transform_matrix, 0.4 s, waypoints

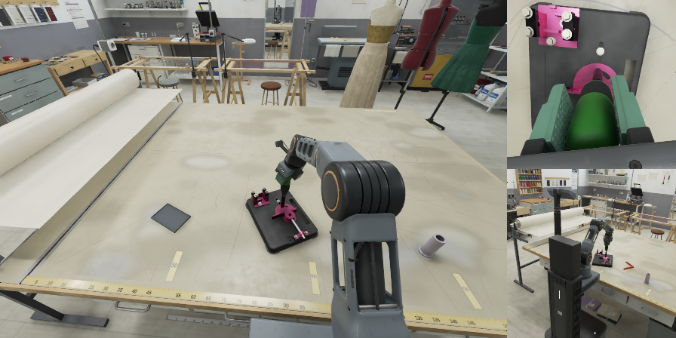R 626 107 960, 24 22 -94, 68 -73 0, 36. Base. Camera 24 174 1502, 76 7 -64, 9 -100 0
matrix: 0.689 0.684 0.241 0.626 0.646 -0.730 0.225 0.107 0.330 0.001 -0.944 0.960; gripper: 0.036
base: 0.000 0.000 0.000

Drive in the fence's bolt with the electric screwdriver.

matrix: 0.690 0.684 0.237 0.626 0.646 -0.730 0.224 0.107 0.326 -0.001 -0.945 0.954; gripper: 0.027
